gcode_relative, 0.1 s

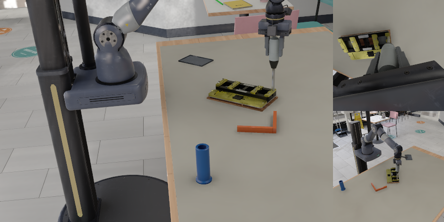R 661 -47 196, 0 0 -100, 86 -50 0, 38. Base. Camera 230 -1601 763, 1 90 -44, 100 -5 -8

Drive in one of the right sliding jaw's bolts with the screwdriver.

G91 G1 X0.0 Y0.0 Z0.0 A0.0 B0.0 C0.0 S0.0
